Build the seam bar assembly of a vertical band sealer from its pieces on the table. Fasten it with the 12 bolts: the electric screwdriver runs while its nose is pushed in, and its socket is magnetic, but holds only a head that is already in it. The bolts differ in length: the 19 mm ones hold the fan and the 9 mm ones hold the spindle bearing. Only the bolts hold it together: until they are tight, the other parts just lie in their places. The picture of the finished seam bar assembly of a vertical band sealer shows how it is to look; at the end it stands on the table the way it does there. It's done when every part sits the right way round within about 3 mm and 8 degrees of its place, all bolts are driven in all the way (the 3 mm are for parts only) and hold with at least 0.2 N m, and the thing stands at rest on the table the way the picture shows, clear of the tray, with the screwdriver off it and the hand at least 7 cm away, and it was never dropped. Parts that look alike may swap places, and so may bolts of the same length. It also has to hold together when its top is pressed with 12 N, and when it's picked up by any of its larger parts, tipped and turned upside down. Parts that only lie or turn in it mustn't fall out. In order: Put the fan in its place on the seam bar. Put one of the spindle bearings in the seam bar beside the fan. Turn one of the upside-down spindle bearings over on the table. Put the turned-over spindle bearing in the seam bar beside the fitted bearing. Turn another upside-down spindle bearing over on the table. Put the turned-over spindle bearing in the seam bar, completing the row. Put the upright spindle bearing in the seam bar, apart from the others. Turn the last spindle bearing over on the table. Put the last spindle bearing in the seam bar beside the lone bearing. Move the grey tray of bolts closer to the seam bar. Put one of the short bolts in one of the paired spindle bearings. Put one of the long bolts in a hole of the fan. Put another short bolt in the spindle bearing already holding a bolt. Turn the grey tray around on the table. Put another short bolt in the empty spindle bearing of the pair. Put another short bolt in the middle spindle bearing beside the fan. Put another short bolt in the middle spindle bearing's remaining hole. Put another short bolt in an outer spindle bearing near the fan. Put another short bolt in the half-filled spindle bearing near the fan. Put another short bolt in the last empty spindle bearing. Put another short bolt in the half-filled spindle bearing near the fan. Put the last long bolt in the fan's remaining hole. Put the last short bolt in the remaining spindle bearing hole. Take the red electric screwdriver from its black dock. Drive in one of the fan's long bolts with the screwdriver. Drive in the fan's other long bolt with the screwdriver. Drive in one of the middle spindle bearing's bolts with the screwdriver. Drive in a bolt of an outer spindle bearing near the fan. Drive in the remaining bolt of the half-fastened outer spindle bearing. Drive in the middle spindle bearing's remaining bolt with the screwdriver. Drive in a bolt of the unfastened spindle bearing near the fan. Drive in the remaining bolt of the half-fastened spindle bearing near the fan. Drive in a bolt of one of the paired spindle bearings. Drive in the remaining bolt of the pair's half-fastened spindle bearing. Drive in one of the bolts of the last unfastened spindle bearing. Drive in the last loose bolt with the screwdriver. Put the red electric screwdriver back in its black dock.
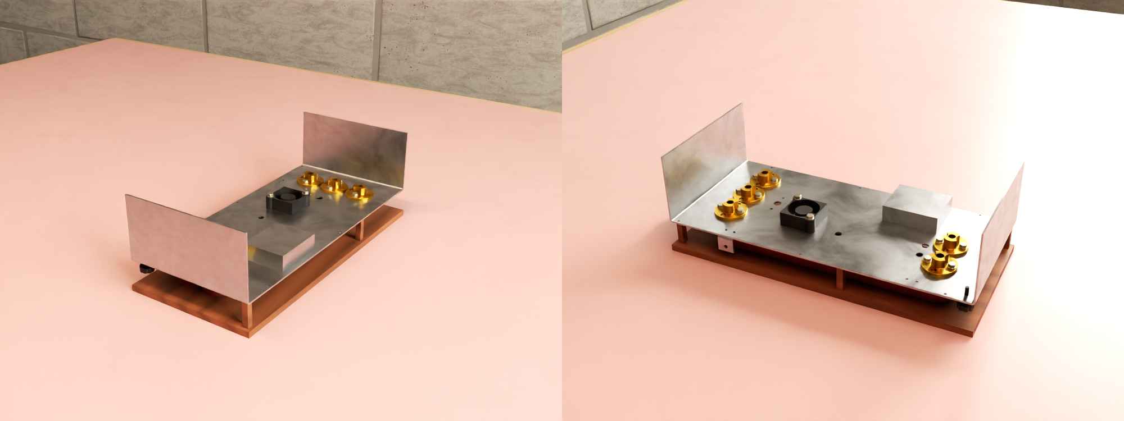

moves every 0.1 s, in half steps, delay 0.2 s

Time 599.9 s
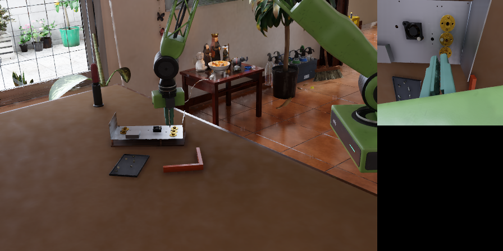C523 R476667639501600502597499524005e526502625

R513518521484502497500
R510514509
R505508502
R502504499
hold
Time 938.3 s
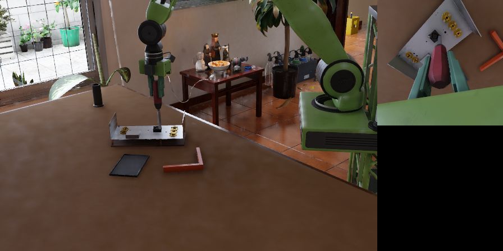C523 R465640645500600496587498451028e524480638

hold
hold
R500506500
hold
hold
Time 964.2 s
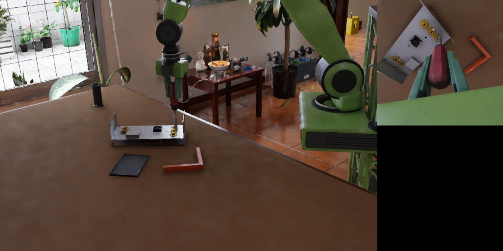C523 R480639636500600496587498451028e531474632

hold
hold
hold
hold
hold
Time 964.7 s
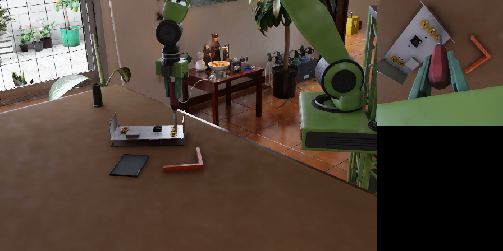C523 R480639636500600496587498451028e531474632

hold
hold
hold
hold
hold
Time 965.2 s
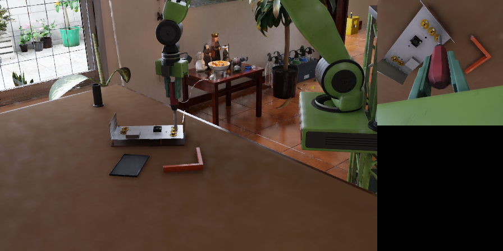C523 R480639636500600496587498451028e531474632

hold
hold
hold
hold
hold
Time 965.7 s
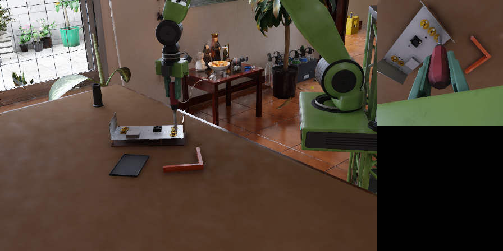C523 R480639636500600496587498451028e531474632

hold
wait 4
R500500500
R500504500
R502506499
R502508499
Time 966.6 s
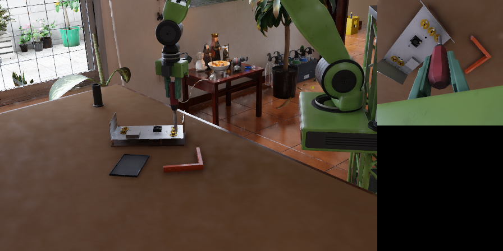C523 R480639636500600496587498451028e531474632

R500506500
R500506500
R500506500
R499508498
R497508499
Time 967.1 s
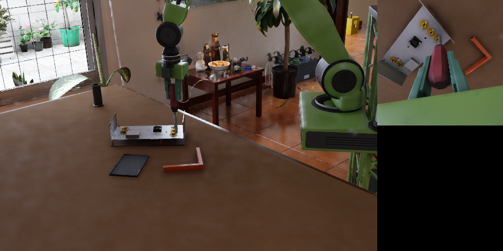C523 R480641636500600496587498451028e530475632

R498510501
R500510500
R500510500
hold
hold
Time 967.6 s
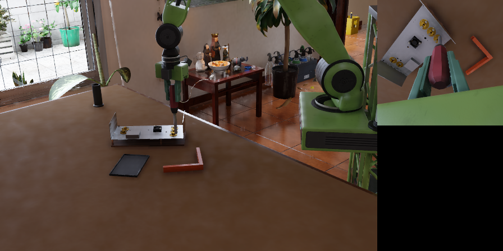C523 R480642636500600496587498451028e529476632

R502506499
hold
R500508500
hold
hold
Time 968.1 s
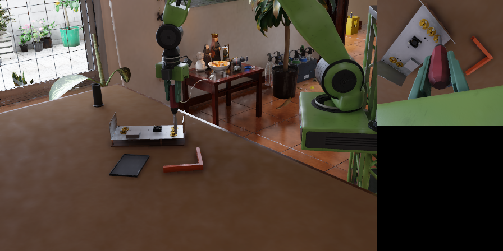C523 R480642636500600496587498451028e528476632

hold
hold
hold
hold
hold
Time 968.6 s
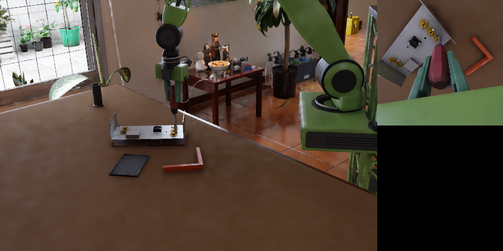C523 R480642636500600496587498451028e528476632

hold
R502508499
hold
hold
hold
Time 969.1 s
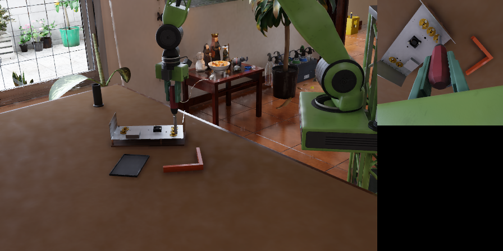C523 R480642636500600496587499451028e528476632

R501508502
hold
hold
hold
hold
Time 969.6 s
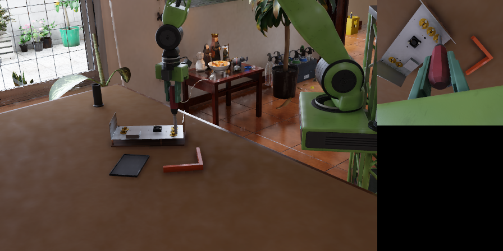C523 R480643636500600496587498451028e528476632

hold
hold
R503508501
R501508502
hold
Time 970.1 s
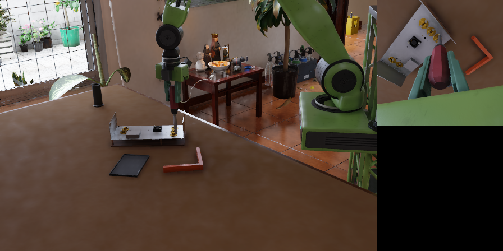C523 R480643636500600496587498451028e528476632

hold
hold
R503508501
hold
hold
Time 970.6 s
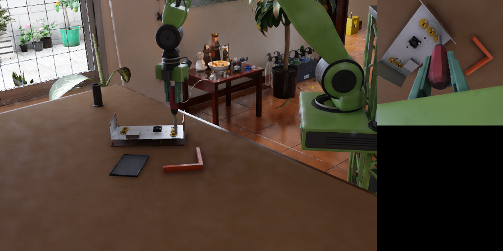C523 R480643636500600496587498451028e528476633

hold
hold
hold
hold
hold
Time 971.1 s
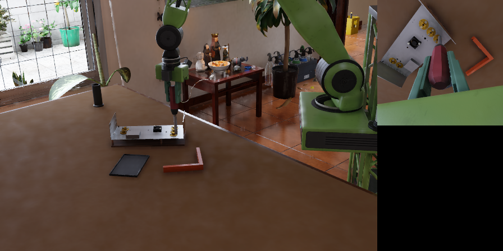C523 R480643636500600496587498451028e528476632

hold
hold
hold
R500502500
R502494499
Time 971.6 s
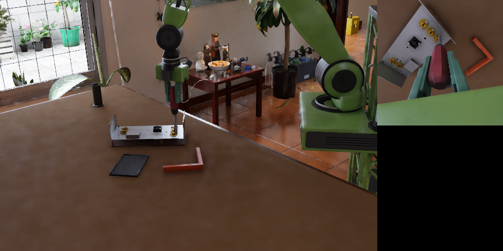C523 R480643636500600496587498451028e528476632

R502484499
R500480500
R499478504
R499484511
R501490521
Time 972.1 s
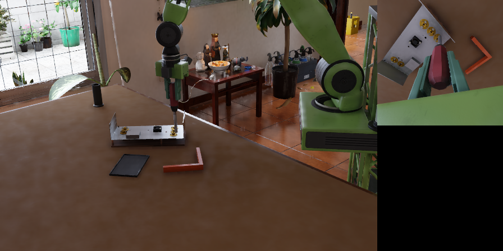C523 R480639636500600496587498451028e531474632

R503494527
R504500530
R505504526
R503506514
R500502506
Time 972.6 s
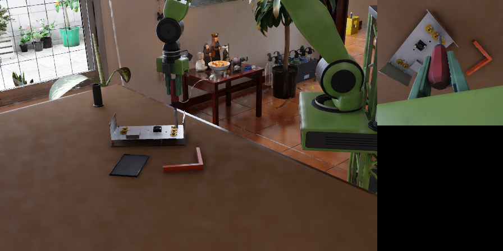C523 R481638642500600496587498451028e532474636

R499500503
hold
hold
hold
hold
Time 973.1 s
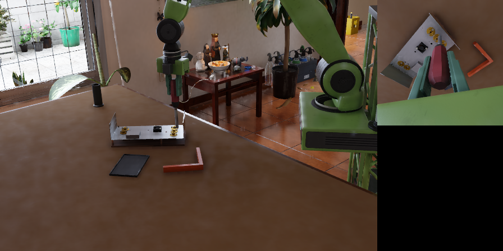C523 R481639643500600496587498451028e532474637

hold
hold
hold
hold
hold
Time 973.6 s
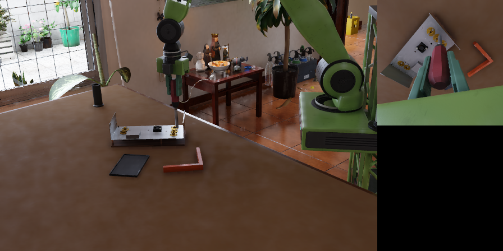C523 R481639643500600496587498451028e532474637

hold
hold
hold
hold
hold
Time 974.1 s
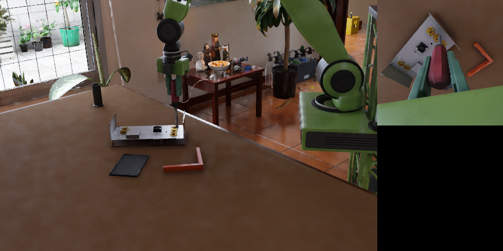C523 R481639643500600496587498451028e532474637

hold
hold
hold
hold
hold
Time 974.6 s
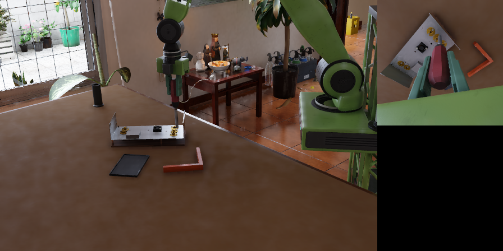C523 R481639643500600496587498451028e532474637

hold
hold
hold
hold
hold
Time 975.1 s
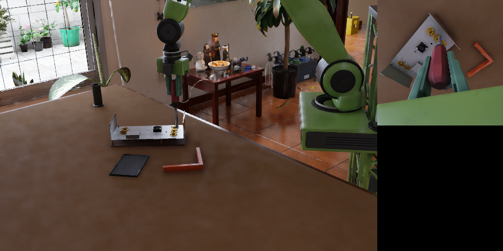C523 R481639643500600496587498451028e532474637

R500500500
R500502500
R500504500
R500506500
R498508501
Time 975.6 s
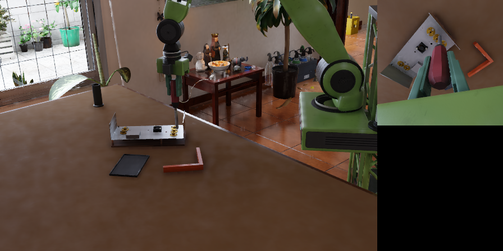C523 R481640643500600496587498451028e531474637

R498508501
R500506500
R498508501
R498508501
R498510501
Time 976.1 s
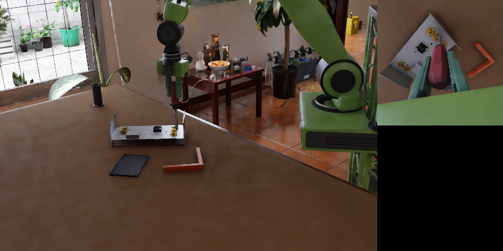C523 R480641643500600496587498451028e530475637

R500510500
R500510500
hold
hold
hold
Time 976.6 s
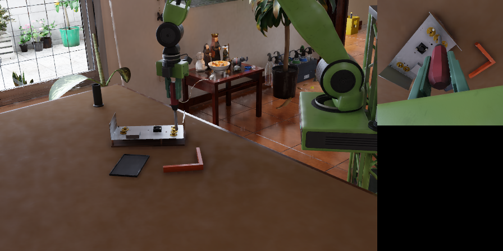C523 R480642643500600496587498451028e529476637

hold
R500508500
hold
hold
hold
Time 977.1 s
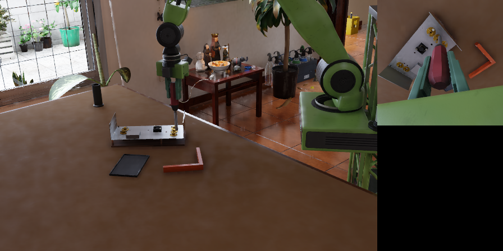C523 R480642643500600496587498451028e528476637

R501508502
hold
hold
hold
hold
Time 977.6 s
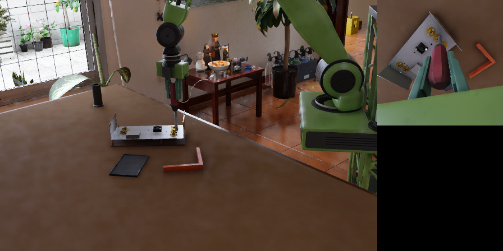C523 R480642643500600495587498451028e528476638

R500506500
hold
hold
hold
R503508501
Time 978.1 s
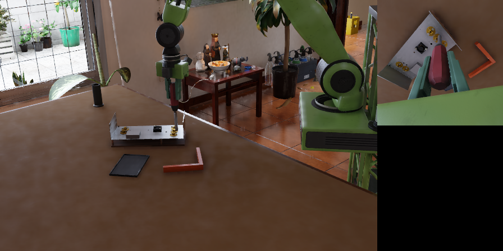C523 R480642643500600495587498451028e528476638

hold
R501506502
hold
R501508504
hold
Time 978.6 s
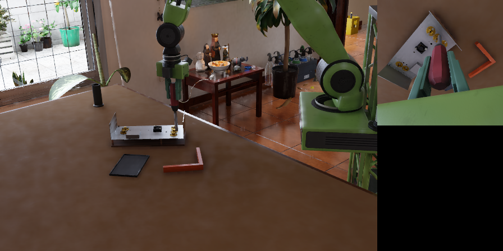C523 R480643643500600495587498451028e528476638

hold
hold
hold
hold
hold
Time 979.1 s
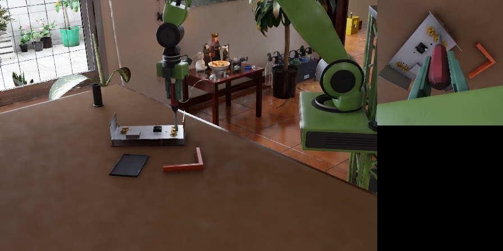C523 R480643643500600495587498451028e528476638

R501508502
hold
hold
hold
hold
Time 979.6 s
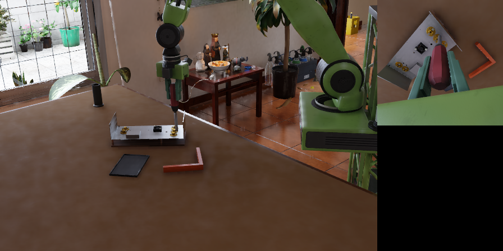C523 R480643643500600495587498451028e528477638

hold
hold
hold
hold
hold
